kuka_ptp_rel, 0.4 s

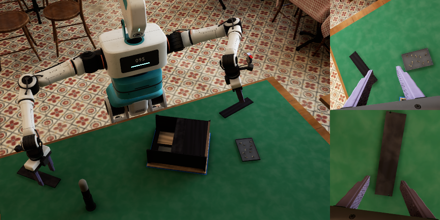R joints 96 81 -115 77 -85 73 -52, 398 -590 805, 0 0 -100, -73 68 0, 79. L joints 131 60 -122 102 -88 102 104, 443 432 1026, 2 37 -93, 94 -33 -11, 59. Torso joints 329. Base. Camera 1452 -347 2160, -66 24 -71, 36 93 -2

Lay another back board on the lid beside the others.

R: PTP_REL {A1 -0.24, A2 -0.14, A3 -0.14, A4 -0.17, A5 0.13, A6 -0.35, A7 -0.07}
L: PTP_REL {A1 0.10, A2 11.72, A3 -0.17, A4 2.56, A5 -9.18, A6 7.12, A7 16.04}
SET_torso({t1 1.8})
